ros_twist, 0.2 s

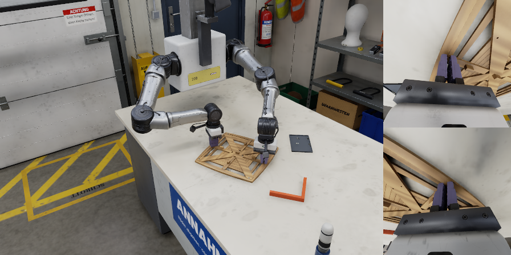R 408 -154 26, 0 0 -100, -97 26 0, 6. L 650 -38 26, 0 0 -100, -78 -62 0, 6. Base. Camera 1524 -852 896, -77 40 -51, 49 87 -6

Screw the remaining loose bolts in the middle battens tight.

right_twist: {linear: {x: 0.000, y: 0.000, z: 0.000}, angular: {x: -0.02, y: 0.02, z: -2.16}}
right_gripper: {position: 0.003}
left_twist: {linear: {x: -0.002, y: 0.003, z: 0.000}, angular: {x: 0.01, y: 0.02, z: -2.14}}
left_gripper: {position: 0.003}
cmd_vel: {linear: {x: 0.000, y: 0.000}, angular: {z: 0.00}}
